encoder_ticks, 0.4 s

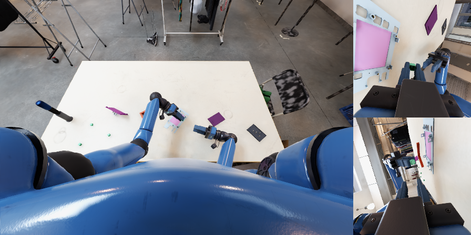R joints 28 -14 90 85 -98 -10, 376 -124 99, 33 94 -4, -8 -2 -100, 27. L joints -11 16 78 52 -104 -6, 452 -32 91, -33 -72 -61, -26 -55 79, 16. Torso joints 676. Base. Head 0 63. Camera 93 0 821, 45 0 -89, 0 -100 0
2372,1893,3075,3020,934,1934,27,1923,2229,2940,2645,870,1982,16,676,0,0,2048,2048,2768

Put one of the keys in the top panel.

2372,1893,3075,3019,933,1934,27,1783,2323,2891,2323,884,1983,0,676,0,0,2048,2049,2768
